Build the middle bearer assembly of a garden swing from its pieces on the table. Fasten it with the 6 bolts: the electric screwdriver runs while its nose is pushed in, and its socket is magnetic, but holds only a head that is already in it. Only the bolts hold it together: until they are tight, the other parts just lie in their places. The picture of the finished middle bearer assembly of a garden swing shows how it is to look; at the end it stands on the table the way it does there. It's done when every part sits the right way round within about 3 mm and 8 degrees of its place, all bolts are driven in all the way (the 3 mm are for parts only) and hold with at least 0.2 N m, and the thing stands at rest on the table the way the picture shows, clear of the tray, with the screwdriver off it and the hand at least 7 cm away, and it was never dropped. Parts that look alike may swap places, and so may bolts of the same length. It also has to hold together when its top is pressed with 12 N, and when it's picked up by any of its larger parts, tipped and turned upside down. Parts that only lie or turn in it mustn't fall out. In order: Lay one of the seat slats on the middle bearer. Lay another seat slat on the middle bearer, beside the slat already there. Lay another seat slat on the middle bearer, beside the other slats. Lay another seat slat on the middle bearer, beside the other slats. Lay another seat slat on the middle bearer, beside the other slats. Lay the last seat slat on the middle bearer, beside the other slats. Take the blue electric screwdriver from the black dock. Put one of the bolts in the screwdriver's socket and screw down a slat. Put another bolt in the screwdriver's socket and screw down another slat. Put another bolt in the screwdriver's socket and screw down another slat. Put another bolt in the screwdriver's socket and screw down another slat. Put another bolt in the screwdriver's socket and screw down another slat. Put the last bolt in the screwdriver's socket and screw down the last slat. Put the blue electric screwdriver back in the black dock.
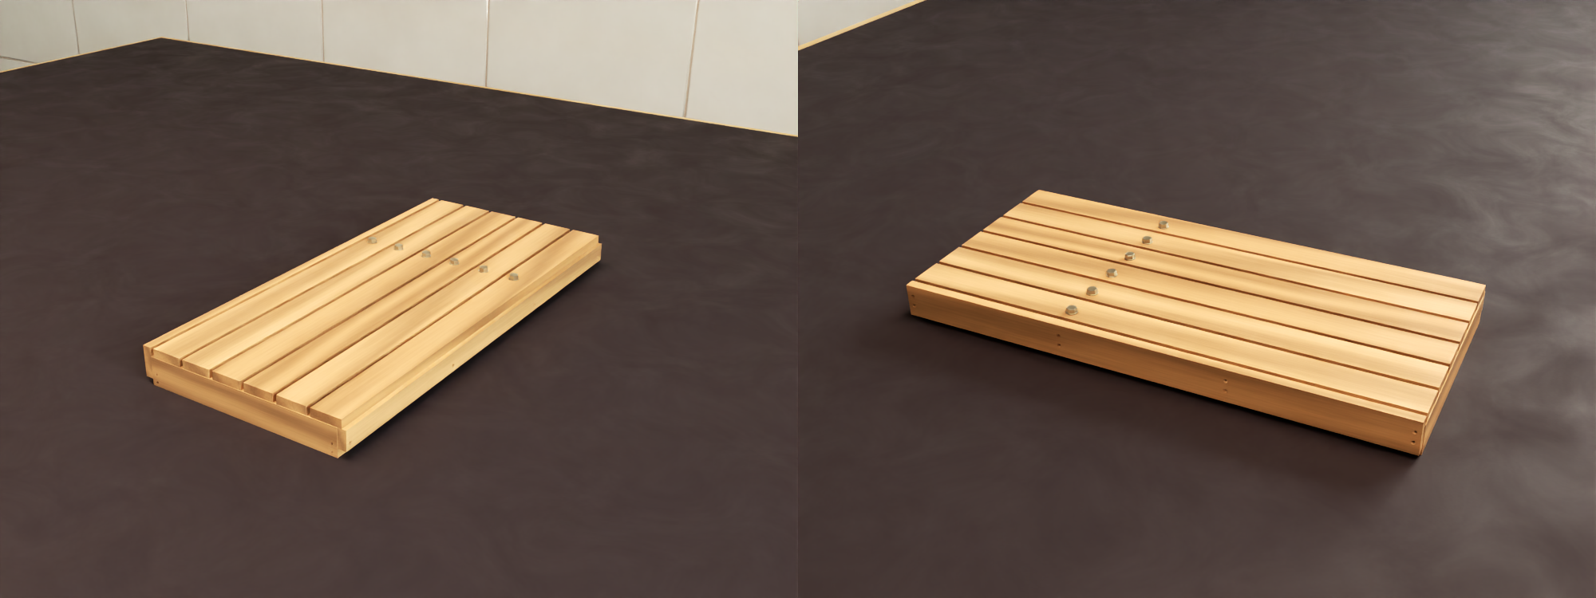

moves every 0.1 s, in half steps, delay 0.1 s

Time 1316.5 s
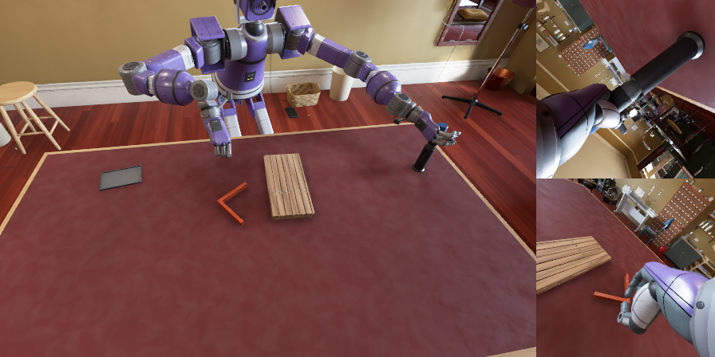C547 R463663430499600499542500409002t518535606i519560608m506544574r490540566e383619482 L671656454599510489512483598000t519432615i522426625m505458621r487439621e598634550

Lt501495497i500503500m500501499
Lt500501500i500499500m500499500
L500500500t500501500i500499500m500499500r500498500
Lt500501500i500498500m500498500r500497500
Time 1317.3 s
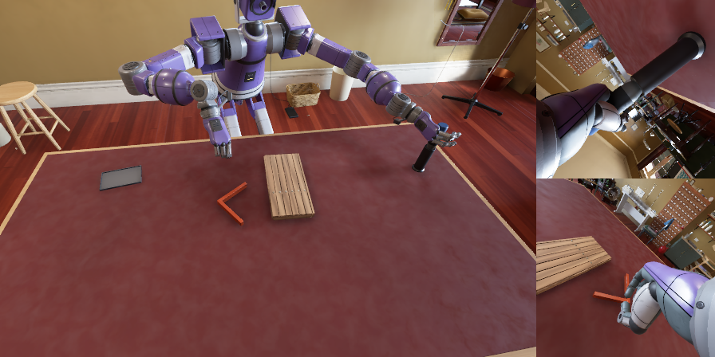C547 R463663430499600499542500409002t518535606i519560608m506544574r490540566e383619482 L670655453599509489512483598000t519441617i522420625m505450622r487433621e598634550

Lt497540506i499477499m499477503r500486500
Lt498529502i500483498m499480501r500484500
Lt500520501i500492499m499481501r500482500
Lt500518500m500481500r500482500
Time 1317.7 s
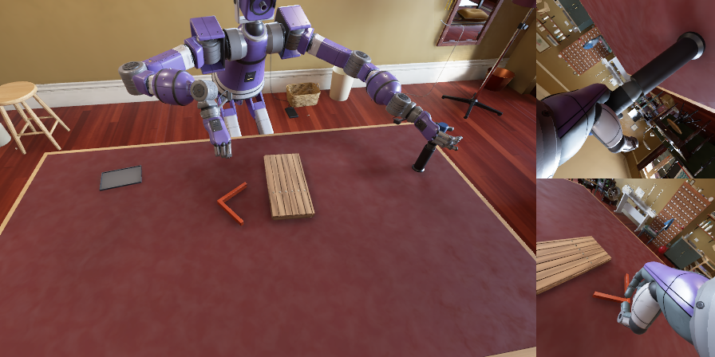C547 R463663430499600499542500409002t518535606i519560608m506544574r490540566e383619482 L670656454599510489512483598066t515488624i521394624m504419625r487413622e598634550

Lt500518500m500482500r500486500
Lt500516499m500485500r500492500
Lr500494500
hold
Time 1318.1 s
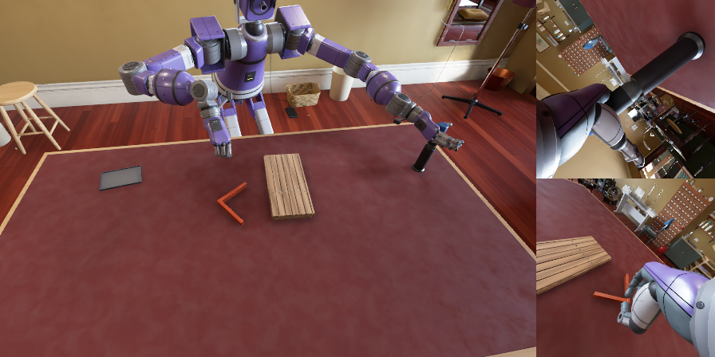C547 R463663430499600499542500409002t518535606i519560608m506544574r490540566e383619482 L670655454599510489512483598096t515511624i521393624m504396626r487396622e598634550

hold
Li500501500
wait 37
L496500500
L484498501
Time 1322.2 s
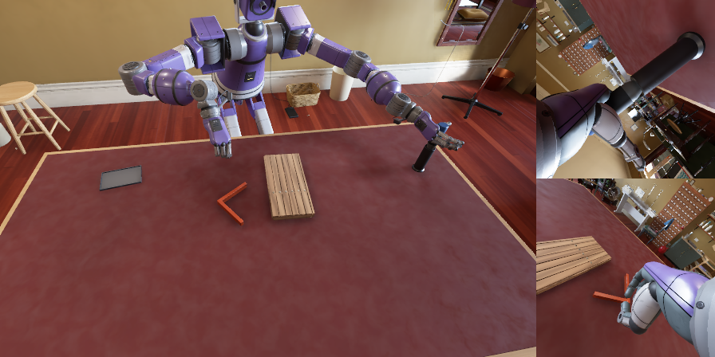C547 R463663430499600499542500409002t518535606i519560608m506544574r490540566e383619482 L670655454599510489512483598096t515512623i521394624m504394626r487393622e598634550

L468498502
L448496504
L436494505
L430494509
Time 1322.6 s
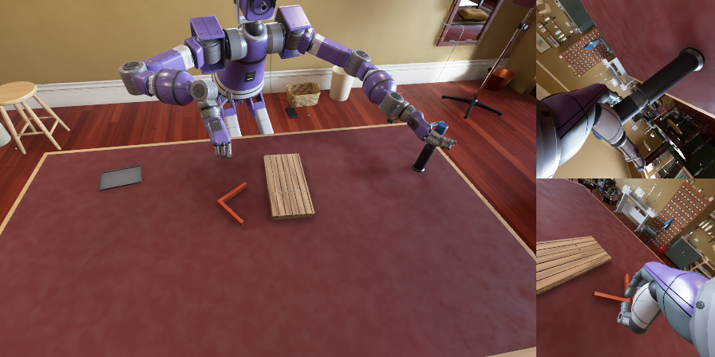C547 R463663430499600499542500409002t518535606i519560608m506544574r490540566e383619482 L661655454599510489512483598096t515512623i521394624m504394626r487393622e599634553

L435494511
L434492509
L440492506
L454494503
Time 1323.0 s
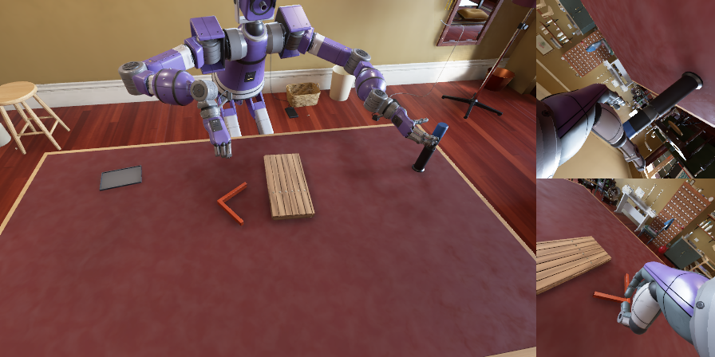C547 R463663430499600499542500409002t518535606i519560608m506544574r490540566e383619482 L647653456599510489513483598096t515512623i521394624m504394626r487393622e600635559

L470496502
L486498501
L496500500
hold
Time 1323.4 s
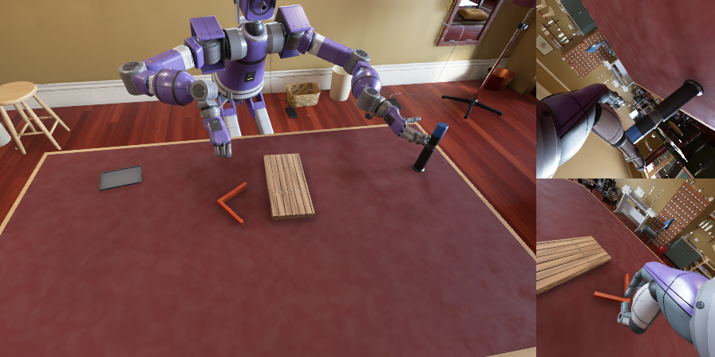C547 R463663430499600499542500409002t518535606i519560608m506544574r490540566e383619482 L641652457599510489512483598096t515512623i521394624m504394626r487393622e600636559

hold
hold
hold
hold
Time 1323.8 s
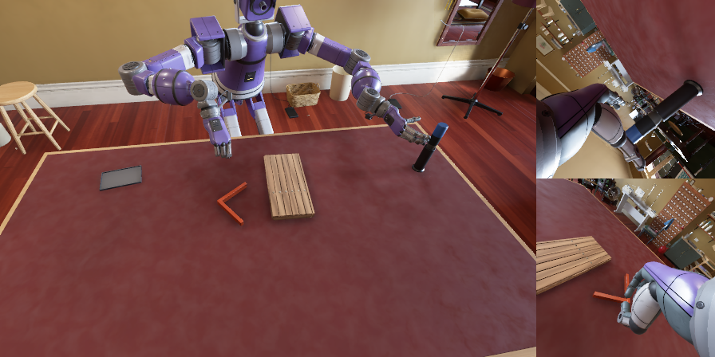C547 R463663430499600499542500409002t518535606i519560608m506544574r490540566e383619482 L641652457599510489512483598096t515512623i521394624m504394626r487393622e600636559

hold
hold
hold
hold
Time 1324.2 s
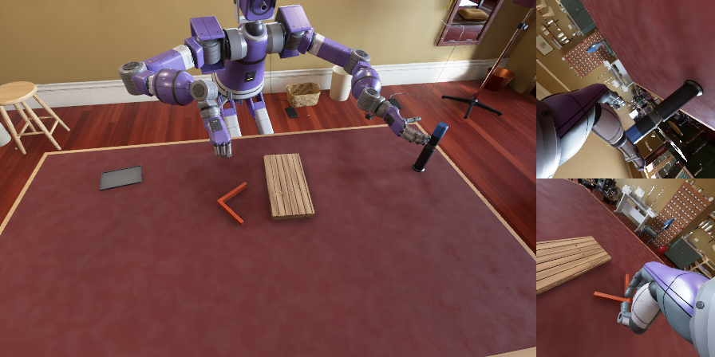C547 R463663430499600499542500409002t518535606i519560608m506544574r490540566e383619482 L641652457599510489512483598096t515512623i521394624m504394626r487393622e600636559

done
